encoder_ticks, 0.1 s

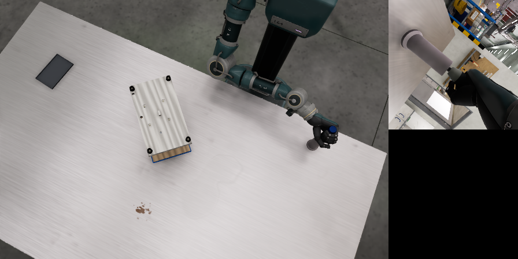R joints 33 2 -81 101 -12 -29 -49, 395 340 151, 87 49 -9, -50 86 -15, 0, tips 35 65 102, 20 39 66, 5 37 66, -10 33 62, -22 33 57. Torso joints 692. Base. Camera 879 28 1310, -28 -13 -95, -45 89 1
2425,2071,1128,3192,1916,1714,1490,0,35,65,102,20,39,66,5,37,66,-10,33,62,-22,33,57,692,0,0,2048

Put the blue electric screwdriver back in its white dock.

2428,2071,1128,3192,1921,1713,1490,0,35,65,101,20,45,58,5,46,61,-11,42,57,-22,39,49,692,0,0,2048
